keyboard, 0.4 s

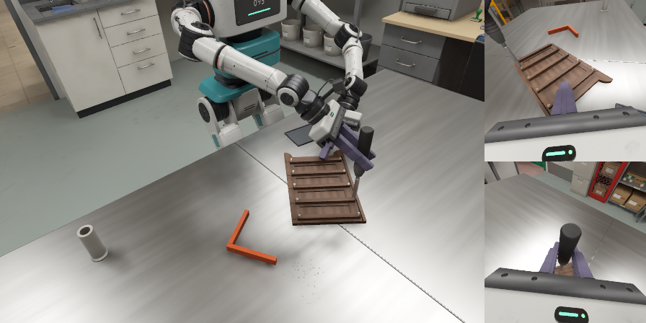R 274 534 618, 70 64 -31, -41 0 -91, 31. L 210 666 807, -49 57 -66, -80 0 60, 0. Base. Camera 703, -5 64 77, 100 8 0

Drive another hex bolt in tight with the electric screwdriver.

R> x31
